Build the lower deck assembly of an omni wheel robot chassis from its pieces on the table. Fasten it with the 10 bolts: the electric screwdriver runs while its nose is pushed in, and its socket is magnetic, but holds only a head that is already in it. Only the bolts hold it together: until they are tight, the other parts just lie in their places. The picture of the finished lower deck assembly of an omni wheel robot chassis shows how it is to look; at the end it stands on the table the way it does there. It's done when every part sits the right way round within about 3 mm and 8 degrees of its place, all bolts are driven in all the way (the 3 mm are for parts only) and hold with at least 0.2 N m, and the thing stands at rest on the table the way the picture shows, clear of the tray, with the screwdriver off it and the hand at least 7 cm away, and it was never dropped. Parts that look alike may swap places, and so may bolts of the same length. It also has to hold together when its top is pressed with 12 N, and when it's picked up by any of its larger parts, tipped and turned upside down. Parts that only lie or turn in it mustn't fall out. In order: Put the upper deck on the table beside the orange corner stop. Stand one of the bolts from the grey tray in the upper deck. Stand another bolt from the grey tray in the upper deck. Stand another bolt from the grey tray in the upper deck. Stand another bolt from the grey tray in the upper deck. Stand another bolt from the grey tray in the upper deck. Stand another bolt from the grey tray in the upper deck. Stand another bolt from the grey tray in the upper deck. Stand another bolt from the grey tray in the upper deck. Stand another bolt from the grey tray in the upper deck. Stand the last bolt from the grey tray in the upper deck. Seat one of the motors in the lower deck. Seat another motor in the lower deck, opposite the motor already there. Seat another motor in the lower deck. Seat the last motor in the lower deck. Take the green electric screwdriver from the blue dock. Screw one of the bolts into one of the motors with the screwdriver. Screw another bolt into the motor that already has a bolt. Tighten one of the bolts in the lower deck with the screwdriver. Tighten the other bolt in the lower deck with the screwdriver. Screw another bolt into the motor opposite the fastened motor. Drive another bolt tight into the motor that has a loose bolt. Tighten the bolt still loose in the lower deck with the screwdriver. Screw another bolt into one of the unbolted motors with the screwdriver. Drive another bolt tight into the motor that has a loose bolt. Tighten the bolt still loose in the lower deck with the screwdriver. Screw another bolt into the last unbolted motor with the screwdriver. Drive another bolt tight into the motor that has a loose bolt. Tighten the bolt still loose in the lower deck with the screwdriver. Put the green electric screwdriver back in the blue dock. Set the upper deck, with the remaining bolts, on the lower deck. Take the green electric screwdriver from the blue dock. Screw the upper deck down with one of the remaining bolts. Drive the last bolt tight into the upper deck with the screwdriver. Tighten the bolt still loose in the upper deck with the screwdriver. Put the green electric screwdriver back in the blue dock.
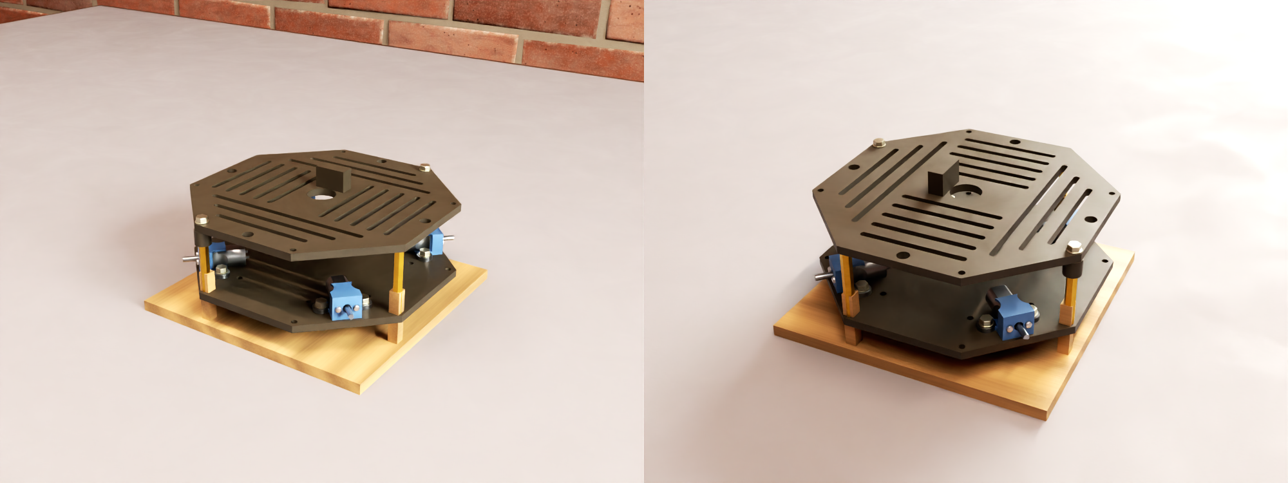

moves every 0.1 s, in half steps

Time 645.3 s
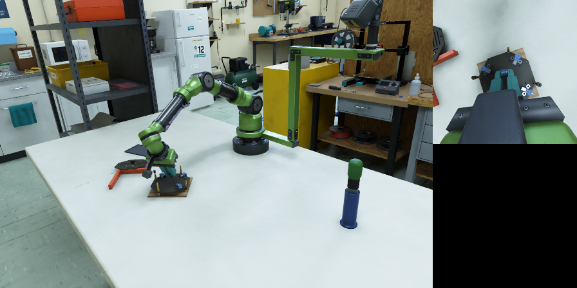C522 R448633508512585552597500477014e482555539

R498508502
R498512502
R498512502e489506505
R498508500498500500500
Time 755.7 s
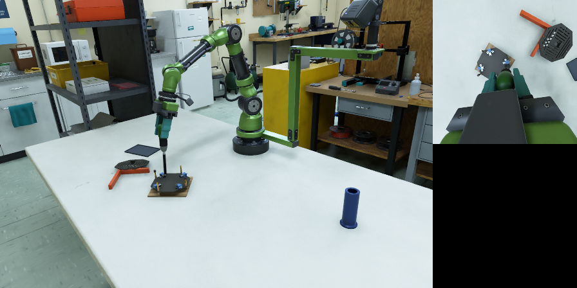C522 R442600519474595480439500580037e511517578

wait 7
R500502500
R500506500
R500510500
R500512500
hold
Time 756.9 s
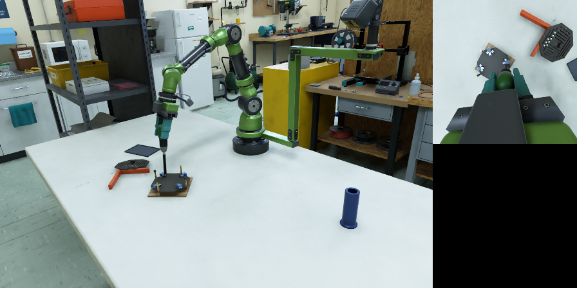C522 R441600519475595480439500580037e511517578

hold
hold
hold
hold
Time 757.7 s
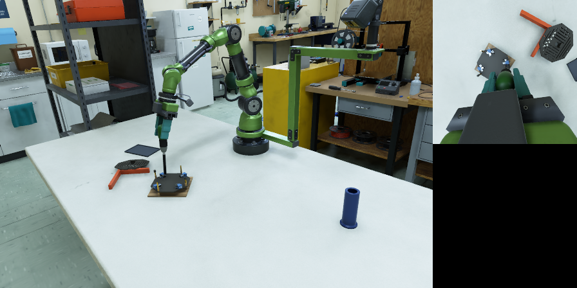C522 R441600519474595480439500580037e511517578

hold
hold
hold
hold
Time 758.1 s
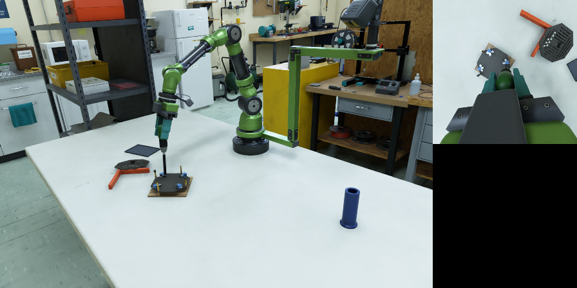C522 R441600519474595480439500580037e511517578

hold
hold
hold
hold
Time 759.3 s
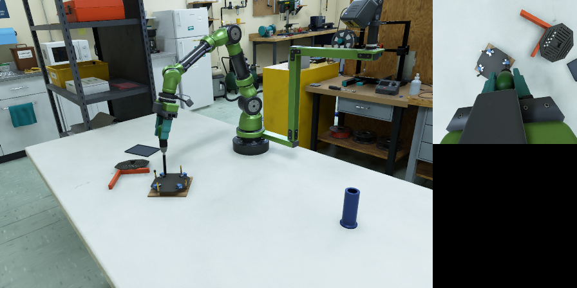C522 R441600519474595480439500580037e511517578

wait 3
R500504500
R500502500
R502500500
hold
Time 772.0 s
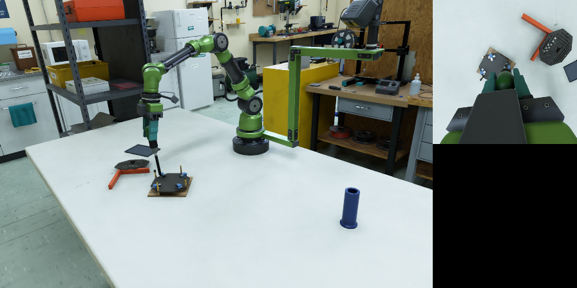C522 R433598513486598489439500579037e497524570

R500504500
R500506500
hold
R500500500
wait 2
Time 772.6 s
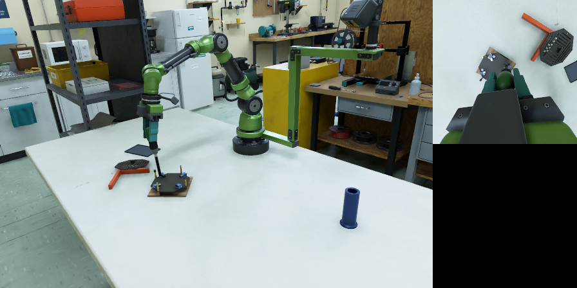C522 R433599513486598489439500579037e497524570

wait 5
R500500500
R500508500
R500516500
R500514500
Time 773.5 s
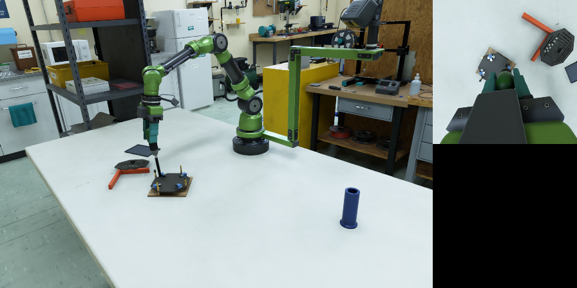C522 R433601512486598489439500579037e497524569

hold
hold
hold
hold
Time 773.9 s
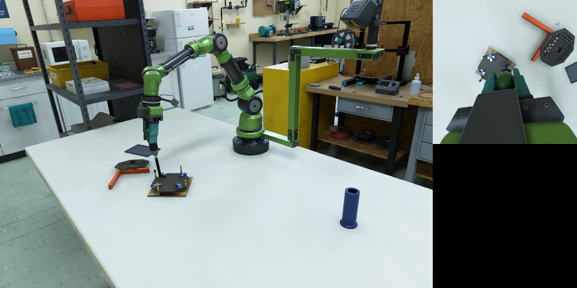C522 R433601512486598489439500579037e496524569

hold
hold
hold
hold
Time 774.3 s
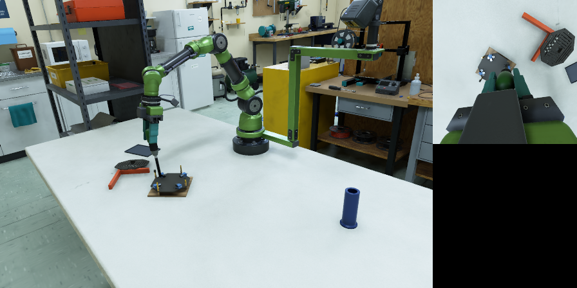C522 R433601512486598489439500579037e496524569

hold
hold
R502508500
R500510500
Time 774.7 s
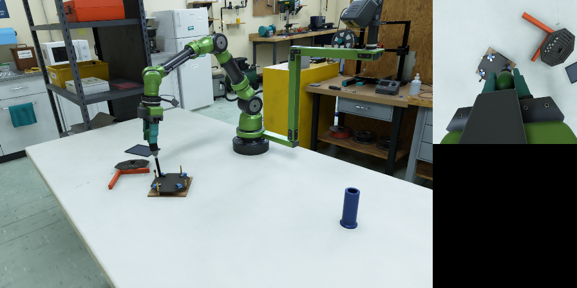C522 R433601512486598489439500579037e496524569

R500510500
hold
R502510500
hold
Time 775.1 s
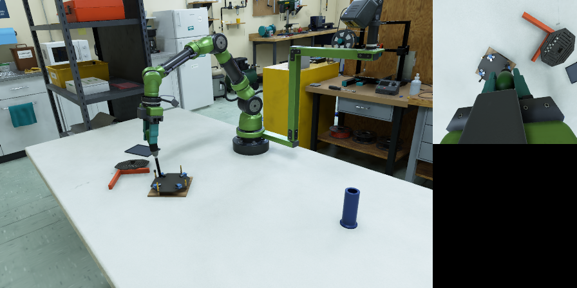C522 R433601512486598489439500579037e496524569

hold
hold
hold
hold
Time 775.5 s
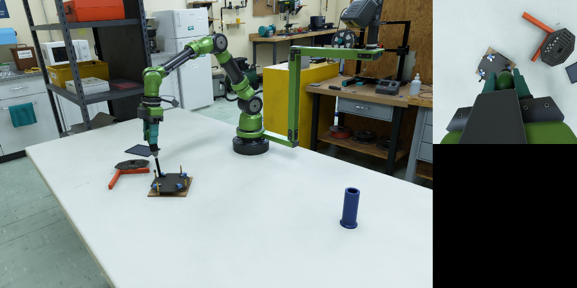C522 R433601512485598489439500579036e496524569

hold
hold
hold
hold
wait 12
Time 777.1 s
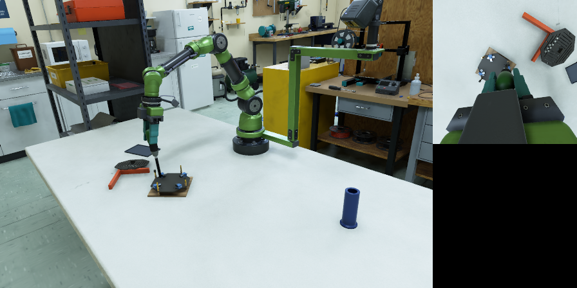C522 R433601512485598489439500579037e496524569

R498508498502500498500
R493504489507500495500
R492500487509500493500
R495502491
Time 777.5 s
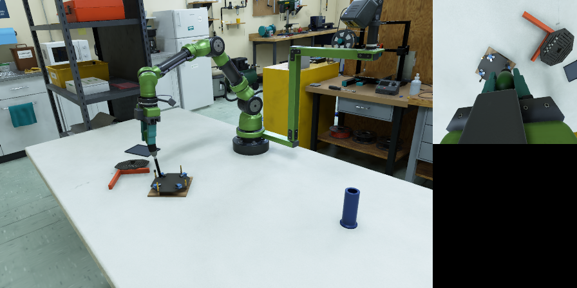C522 R431601511488599494439498579037e493527566

hold
hold
R500504500
R500508500
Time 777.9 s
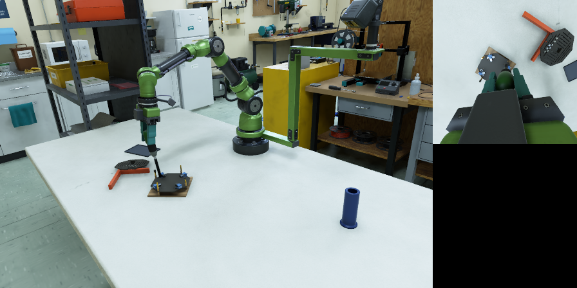C522 R431601511489599494439498579037e493527566

R500510500
R500510498
R500510498
R500510500
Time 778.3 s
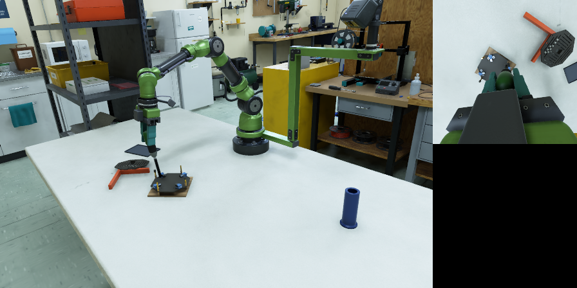C522 R431602510489599493438498578036e493527566

hold
hold
hold
R500508500
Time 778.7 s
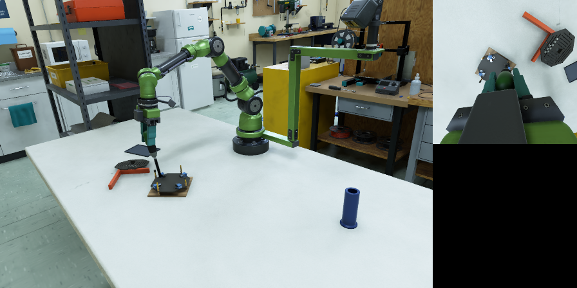C522 R431602510488599494439498579036e493527566

hold
hold
hold
hold
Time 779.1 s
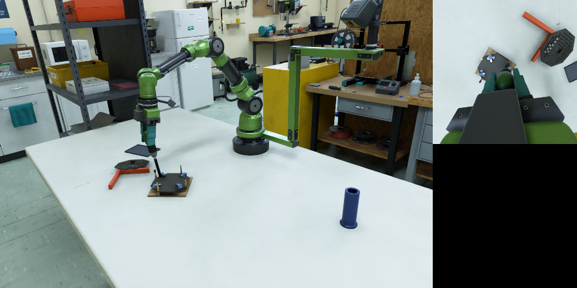C522 R431602510489599494439498579036e493527566

R502506500
R502500500
R502498502
R502500502
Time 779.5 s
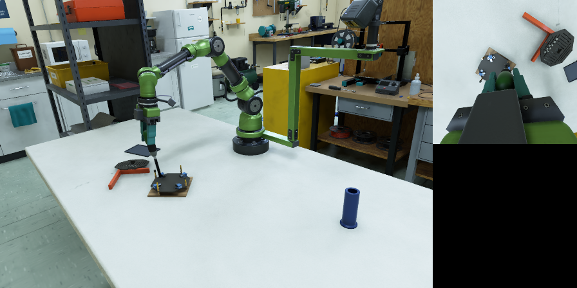C522 R431601510488599493439498579036e493527566

hold
hold
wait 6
R508502497503500505500
R523500491508500517500
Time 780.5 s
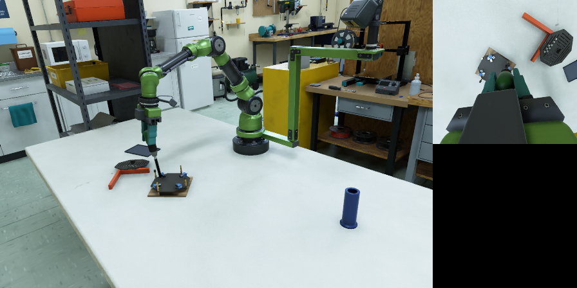C522 R433601510485599495439495579036e494526566

R528500486511498520500
R517500482512498512500
R507502477518500504500
R507506465526500504500
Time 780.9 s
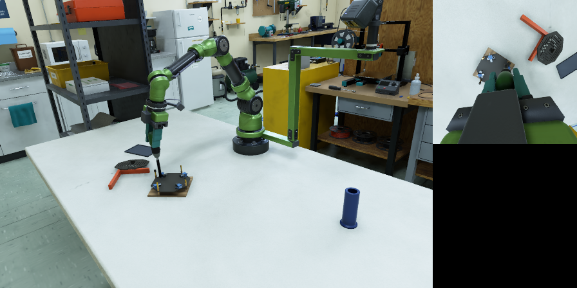C522 R436602505476597507440480577036e498526561

R508510459530500504500
R506514456530500504500
R505510466523500505500
R505504480512498504500
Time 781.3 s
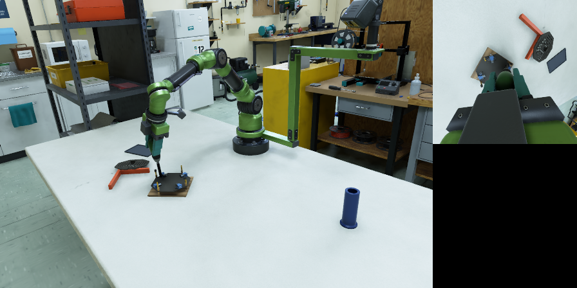C522 R437604498473593526441463571036e495536546

R501494496
R499484510494500499500
R500482512490502499500
R501490506
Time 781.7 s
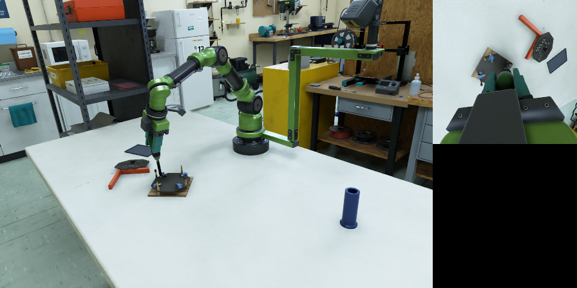C522 R437602499474594523440466573036e496534548

hold
hold
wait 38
R500496502498500500500
R500484512492506503500
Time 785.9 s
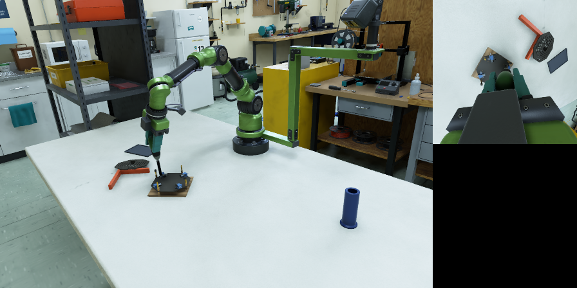C522 R437601499474594521441467573036e496533549

R503472525483512504500
R507466537475518505500
R509468550471522504500
R512472556469524504500
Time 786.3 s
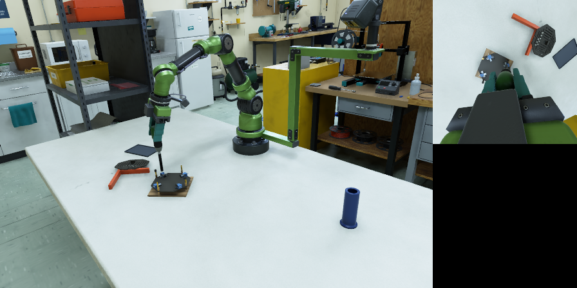C522 R439595508472596507453480586036e502524561

R512478556469524502500
R513488552474522500500
R510500546476518501500
R505510535480514501500
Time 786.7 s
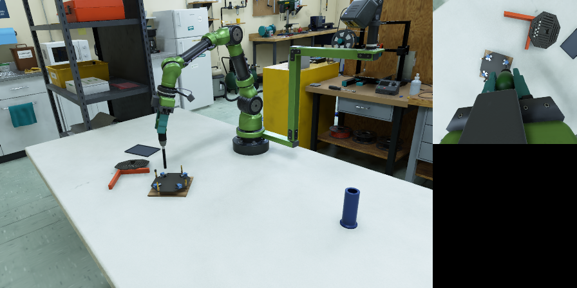C522 R441594519471595491467498594036e512518574

R501514524486512500500
R500508512
R499502504
hold
hold
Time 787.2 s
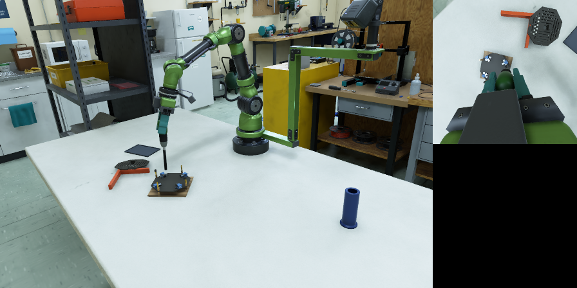C522 R441595521470595489471502596036e514517576

hold
hold
R500498500498500500500
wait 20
R500500500
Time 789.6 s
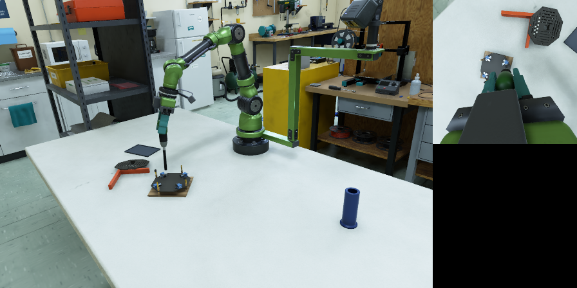C522 R441595521471595488471503596036e514517576

R500506498
R499514496
R499514496
hold
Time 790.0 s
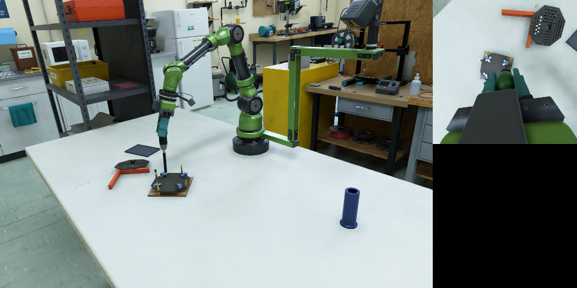C522 R441598520471595488471503596036e513517575

hold
R500498500
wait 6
R500502500
R500504500
R500504500
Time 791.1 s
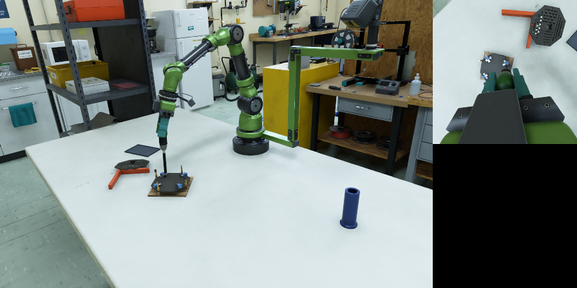C522 R441598520470595488471503596036e513517575

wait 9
R500500500
R500496500
hold
R500496500
hold
hold
hold
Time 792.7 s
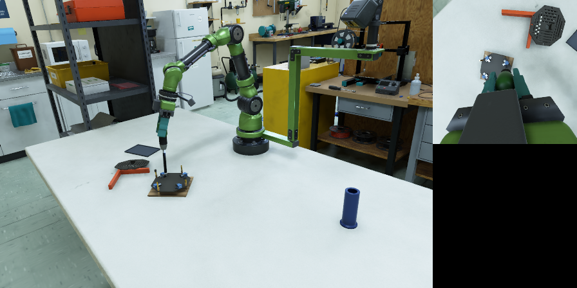C522 R441598520471595488471503596036e513517575

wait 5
R500502500
R502506500
hold
hold
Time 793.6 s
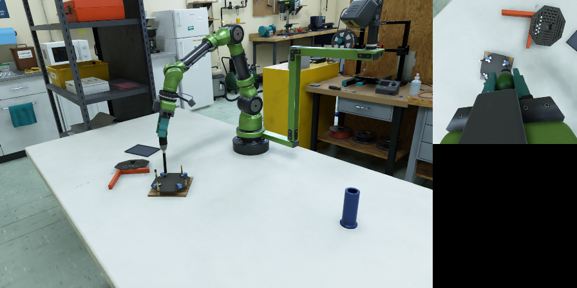C522 R441598520470595488471503596036e513517575

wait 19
R500502500
R500498500
R500496500
hold
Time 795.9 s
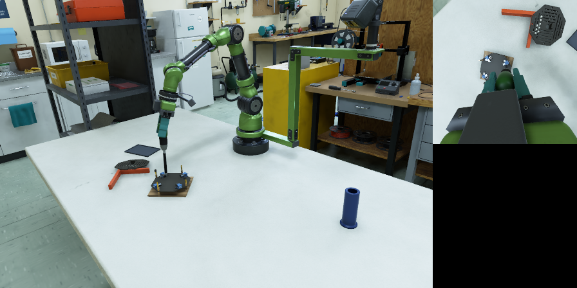C522 R441598520471595488471503596036e513517575

R500496500
R500496500
hold
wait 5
R500496500
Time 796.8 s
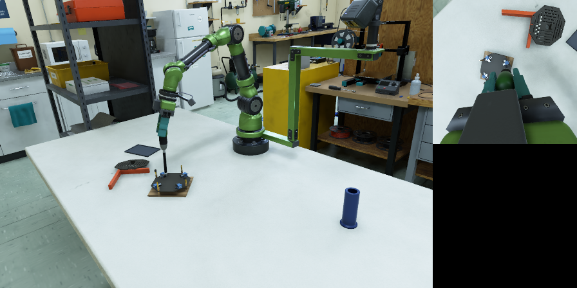C522 R441598520471595488471503596036e513517575

R500488500
R500484500
hold
hold
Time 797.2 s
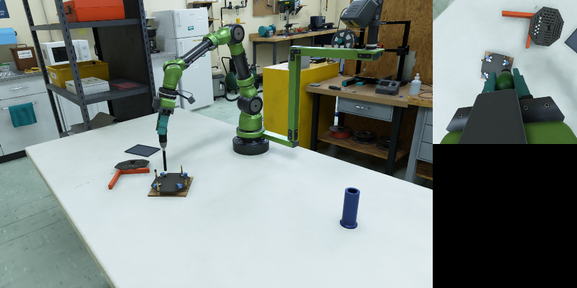C522 R441596520471595488471503596036e514517576

hold
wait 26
R500504500
R500514502
R500518502
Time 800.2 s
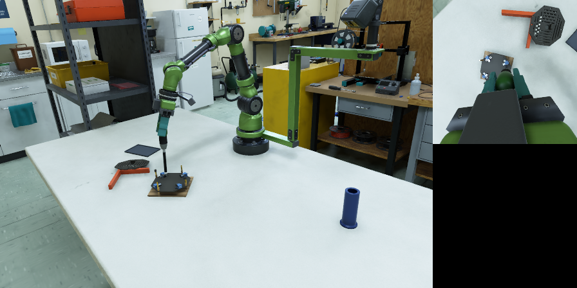C522 R441598520471595488471503596036e513517576

R500510500
hold
hold
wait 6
R500502500
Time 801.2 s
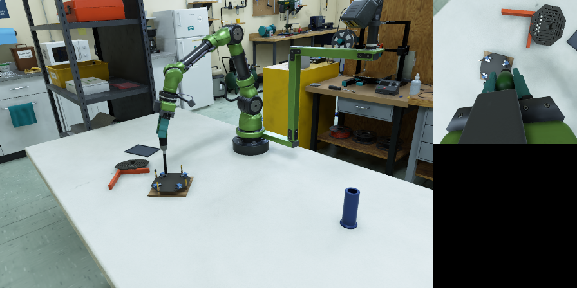C522 R441599520471595488471503596036e513517575

R500510500
R500516500
R502514502
hold
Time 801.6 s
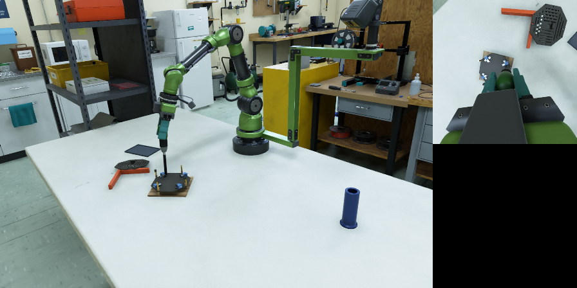C522 R441600520470595488471503596036e512517575

hold
hold
hold
hold
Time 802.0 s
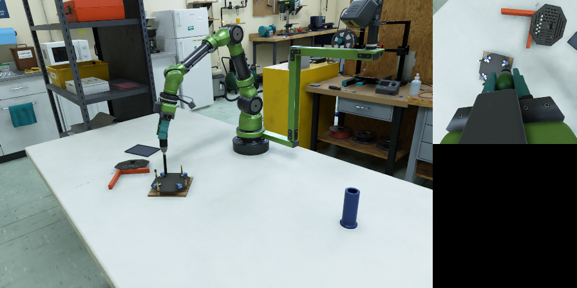C522 R441600520470595488471503596036e513517575

hold
hold
hold
hold
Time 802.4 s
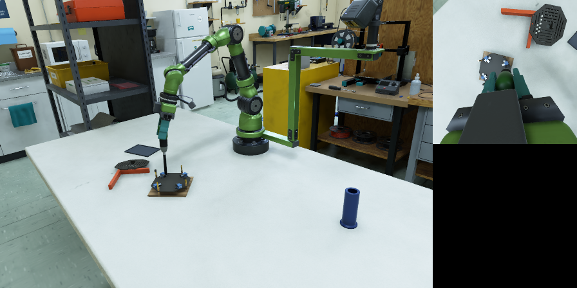C522 R441600520470595488471503596036e513517575

R502508500
R502510500
hold
R500510500
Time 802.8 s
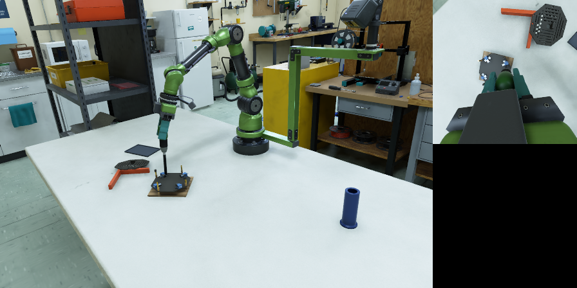C522 R441601520470595488471503596036e512517575

R500510500
R500512500
hold
hold
